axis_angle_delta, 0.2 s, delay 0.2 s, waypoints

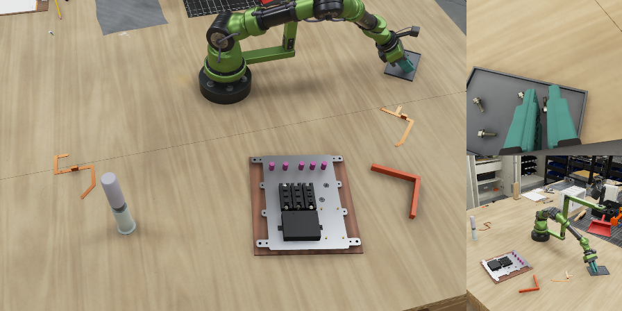R 80 607 24, 19 67 -72, 96 -27 0, 13. Camera 1047 -240 1033, -59 15 -79, 24 97 0

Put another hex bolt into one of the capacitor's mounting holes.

position: 0.0 0.0 -0.2; rotation: -0.08 0.02 -1.00 0.5; gripper: 0.9
